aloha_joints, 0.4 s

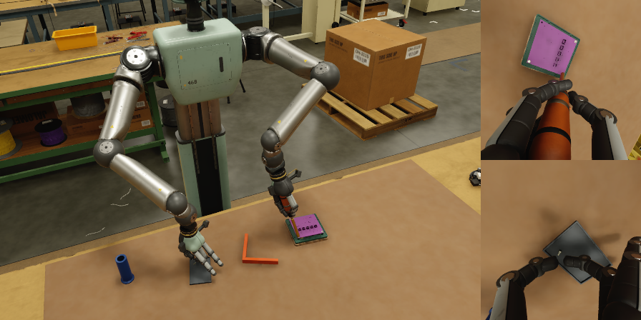R joints 55 33 -86 75 -65 -23 87, 508 -205 28, 0 2 -100, 78 62 1, 6, tips 0 -13 129, 23 101 130, 0 11 131, -23 103 129. L joints 89 23 -124 101 -64 -24 1, 517 172 146, 25 19 -95, 94 19 28, 22, tips 0 18 145, 23 8 142, 0 -22 147, -23 8 141. Torso joints 874. Base. Camera 1501 -323 1190, -77 25 -59, 34 94 -5
[1.547, 0.395, -2.158, 1.758, -1.120, -0.414, 0.011, 0.18, 0.000, 0.018, 0.145, 0.023, 0.008, 0.142, 0.000, -0.022, 0.147, -0.023, 0.008, 0.141, 0.953, 0.576, -1.502, 1.308, -1.130, -0.408, 1.515, 0.05, 0.000, -0.013, 0.129, 0.023, 0.101, 0.130, 0.000, 0.011, 0.131, -0.023, 0.103, 0.129, 0.874, 0.000, 0.000, 0.000]

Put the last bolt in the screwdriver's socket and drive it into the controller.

[1.564, 0.401, -2.148, 1.777, -1.141, -0.404, 0.022, 0.05, 0.000, 0.000, 0.138, 0.023, 0.010, 0.141, 0.000, 0.008, 0.134, -0.023, 0.007, 0.141, 0.952, 0.577, -1.502, 1.309, -1.130, -0.409, 1.516, 0.05, 0.000, -0.013, 0.128, 0.023, 0.103, 0.129, 0.000, 0.011, 0.130, -0.023, 0.103, 0.129, 0.874, 0.000, 0.000, 0.000]
